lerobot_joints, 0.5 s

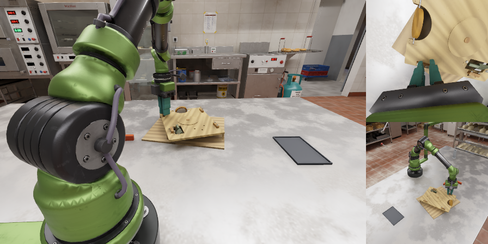R joints 26 42 27 87 -40 66 -139, 480 -65 58, 0 0 -100, -78 -62 0, 16. Camera -174 -122 314, 90 -2 -43, -3 -100 -1
{"j1.pos": 26.2, "j2.pos": 42.5, "j3.pos": 27.4, "j4.pos": 86.9, "j5.pos": -40.2, "j6.pos": 65.8, "j7.pos": -138.7, "grip.pos": 18}

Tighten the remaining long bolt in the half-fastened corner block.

{"j1.pos": 26.1, "j2.pos": 42.6, "j3.pos": 27.4, "j4.pos": 86.7, "j5.pos": -40.3, "j6.pos": 65.9, "j7.pos": -138.7, "grip.pos": 14}
